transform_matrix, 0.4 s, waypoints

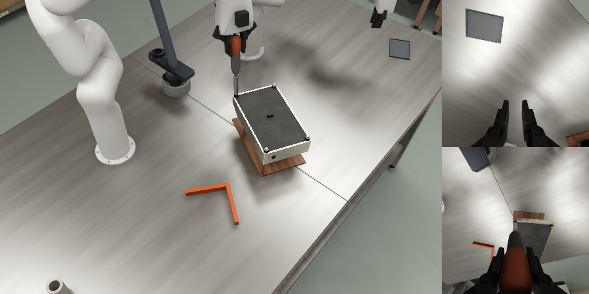R 234 38 289, 15 -9 -98, 39 92 -3, 34. L 430 559 200, 0 0 -100, 61 -79 0, 20. Camera 857 -725 1065, -41 46 -79, 74 67 0
right matrix: -0.909 0.389 0.150 0.234 0.379 0.921 -0.093 0.038 -0.174 -0.027 -0.984 0.289; gripper: 0.034
left matrix: 0.790 0.613 0.002 0.430 0.613 -0.790 0.002 0.559 0.003 -0.001 -1.000 0.200; gripper: 0.020

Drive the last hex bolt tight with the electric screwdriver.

right matrix: -0.920 0.393 -0.003 0.261 0.393 0.920 0.001 0.019 0.003 -0.001 -1.000 0.284; gripper: 0.000
